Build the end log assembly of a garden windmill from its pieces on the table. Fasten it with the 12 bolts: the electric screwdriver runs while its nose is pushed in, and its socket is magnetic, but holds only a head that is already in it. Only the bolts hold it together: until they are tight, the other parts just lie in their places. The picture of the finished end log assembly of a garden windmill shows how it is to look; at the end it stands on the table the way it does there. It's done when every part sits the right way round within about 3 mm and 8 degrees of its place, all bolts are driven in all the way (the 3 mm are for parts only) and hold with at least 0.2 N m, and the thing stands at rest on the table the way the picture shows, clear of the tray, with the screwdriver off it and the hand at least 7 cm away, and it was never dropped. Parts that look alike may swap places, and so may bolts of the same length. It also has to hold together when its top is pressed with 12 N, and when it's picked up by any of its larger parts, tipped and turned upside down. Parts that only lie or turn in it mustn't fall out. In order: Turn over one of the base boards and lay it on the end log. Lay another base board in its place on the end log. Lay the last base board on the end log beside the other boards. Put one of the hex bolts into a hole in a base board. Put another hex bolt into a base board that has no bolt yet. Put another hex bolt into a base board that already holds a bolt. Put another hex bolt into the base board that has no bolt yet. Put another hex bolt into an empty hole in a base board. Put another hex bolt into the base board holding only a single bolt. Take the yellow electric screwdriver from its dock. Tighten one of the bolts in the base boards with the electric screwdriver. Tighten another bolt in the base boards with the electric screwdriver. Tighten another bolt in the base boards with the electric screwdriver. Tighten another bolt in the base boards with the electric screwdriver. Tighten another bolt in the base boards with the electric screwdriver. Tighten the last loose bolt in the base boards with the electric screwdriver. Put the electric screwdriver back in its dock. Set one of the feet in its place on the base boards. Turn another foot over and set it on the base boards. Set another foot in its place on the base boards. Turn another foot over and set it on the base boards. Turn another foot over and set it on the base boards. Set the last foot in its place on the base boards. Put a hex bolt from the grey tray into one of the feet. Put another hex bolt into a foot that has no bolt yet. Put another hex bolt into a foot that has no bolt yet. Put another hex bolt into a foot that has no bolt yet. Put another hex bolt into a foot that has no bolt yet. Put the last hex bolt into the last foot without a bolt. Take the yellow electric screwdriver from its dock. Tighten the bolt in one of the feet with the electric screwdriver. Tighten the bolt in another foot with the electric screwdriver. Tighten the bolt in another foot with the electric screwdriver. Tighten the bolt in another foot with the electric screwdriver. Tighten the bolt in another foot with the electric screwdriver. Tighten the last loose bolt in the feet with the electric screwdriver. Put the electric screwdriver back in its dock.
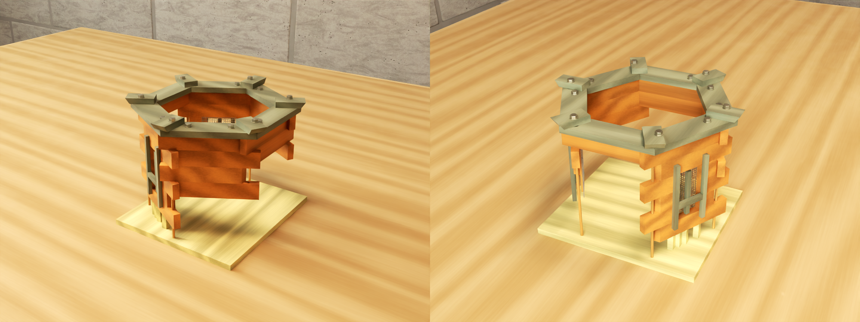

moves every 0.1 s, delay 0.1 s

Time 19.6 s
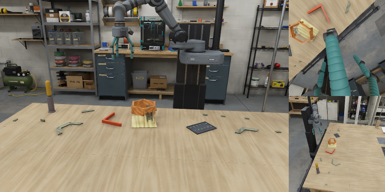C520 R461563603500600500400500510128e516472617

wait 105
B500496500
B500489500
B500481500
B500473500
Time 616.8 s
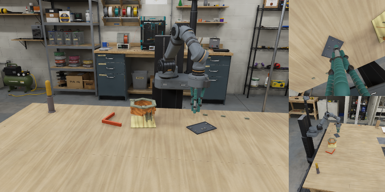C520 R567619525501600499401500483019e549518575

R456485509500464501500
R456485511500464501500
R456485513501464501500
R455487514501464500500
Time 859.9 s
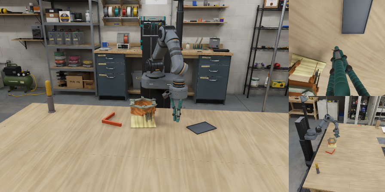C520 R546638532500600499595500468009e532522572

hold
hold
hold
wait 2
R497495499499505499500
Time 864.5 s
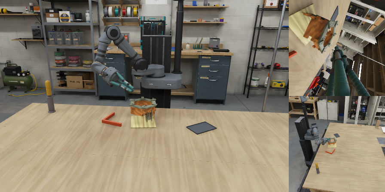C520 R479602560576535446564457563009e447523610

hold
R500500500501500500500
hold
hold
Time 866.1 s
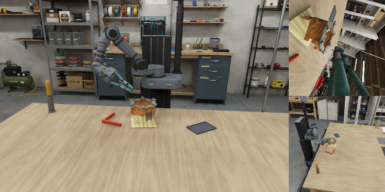C520 R479602561576534445564452560009e446524611

R500510499496500494500
R500512499495500493500
R500512500495501494500
R500511500496501494500
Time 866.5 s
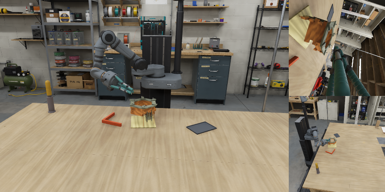C520 R479606560579524444560451563009e438532609

R500511500497500495500
R500511500
R500508500
R499505500
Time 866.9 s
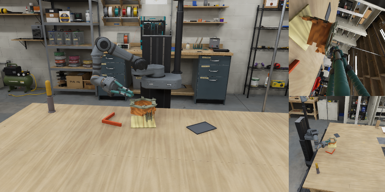C520 R479611560580516443557450565009e432541607

R499504500
hold
hold
hold
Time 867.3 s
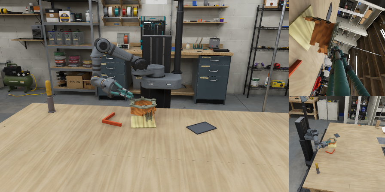C520 R479612560580516442557450565009e431543607

hold
hold
R501501500
hold
R500501500
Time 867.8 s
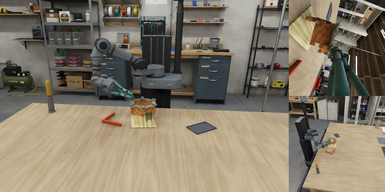C520 R479613560580517443557450565009e431543607

R500501500
R500502500
hold
R500501500
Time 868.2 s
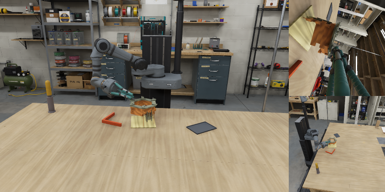C520 R479613560580517442557450565009e431543607

R500501500
R500501500
R500501500
R500501500
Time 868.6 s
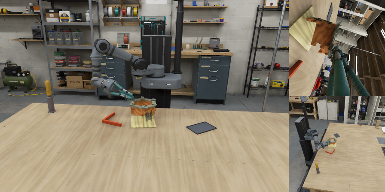C520 R479614560580517442557450565009e430544607

R500501500
R500501500
R500501500
R500502500
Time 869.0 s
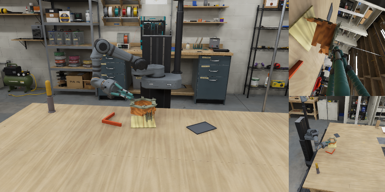C520 R479614560580517442557450565009e430544607

hold
hold
hold
hold
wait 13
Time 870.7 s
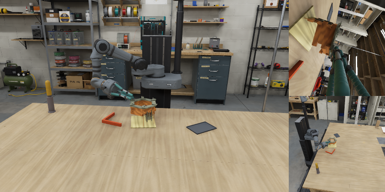C520 R479615560580517442557450565009e430544607

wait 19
R500499500500500500515
R500499500500500500505
R500500500
hold
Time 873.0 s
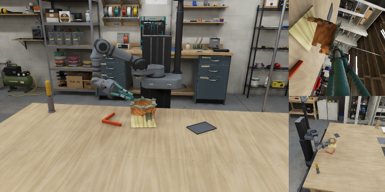C520 R479614560580517442557450565019e430544607

hold
R500499500
R500497500
R499496500
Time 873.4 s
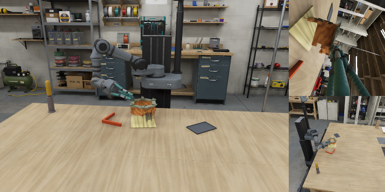C520 R479614560580517442557450565014e430544607

R498495501
R498493502501500501500
R498490503503500504500
R498487502505500507500
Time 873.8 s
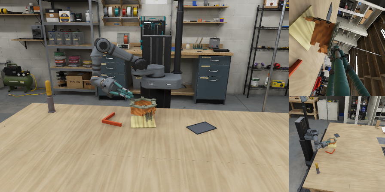C520 R478612561580518443557450565014e431541608

R498484501507500510500
R499483500509500513500
R500484501509499514500
R498490502508499511500
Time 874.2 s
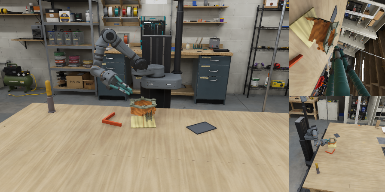C520 R477605561576535445565452559014e444526611

R496497502507500509500
R493501504508500510500
R492502505509500513500
R492502506510500515500
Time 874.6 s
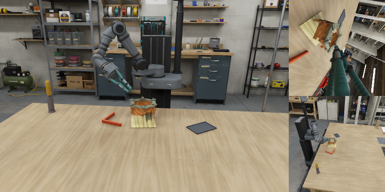C520 R476603563568554451573457553014e458516613

R491503506511500516500
R490503507512499517500
R489502507512499517500
R490502507512500517500
